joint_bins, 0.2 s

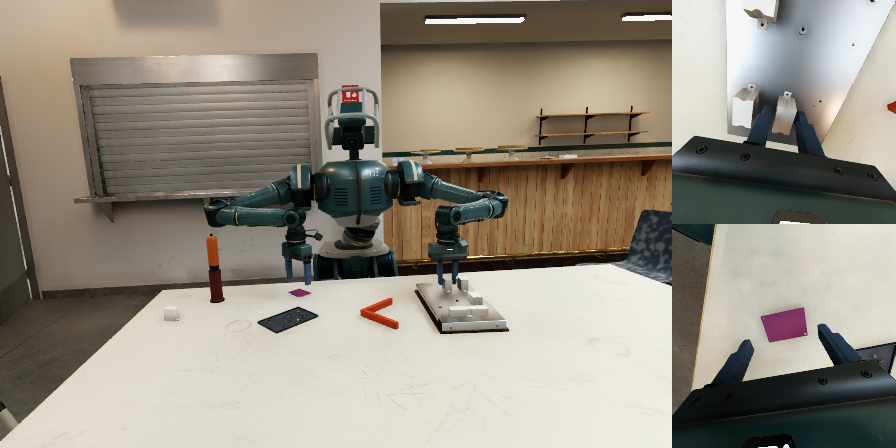R joints 59 67 -75 138 -108 89 -59, 294 -232 57, 0 1 -100, 78 63 0, 90. L joints 65 56 -73 114 -105 91 51, 411 241 60, 0 0 -100, -6 -100 0, 32. Torso joints 326. Base. Camera 1567 -178 467, -98 6 -18, 7 100 -4

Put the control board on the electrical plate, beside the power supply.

118 124 121 122 113 120 128 209 133 129 132 131 134 135 129 75 128 128 128 128
